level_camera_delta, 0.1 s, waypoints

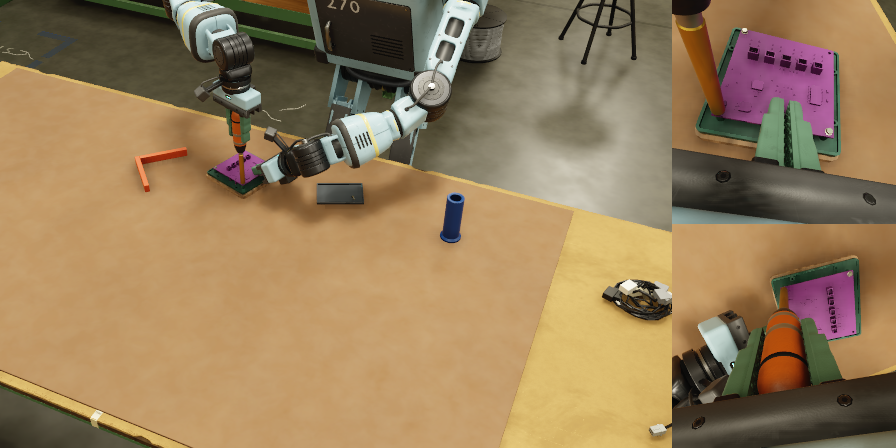R -208 988 1516, 0 100 0, -75 -1 67, 31. L -173 1118 1556, -63 55 55, 65 0 76, 3. Base. Camera 1161, 1 64 77, 100 -2 0

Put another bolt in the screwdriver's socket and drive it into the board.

R499506500500499499469 L501507500499500499503 B500500500
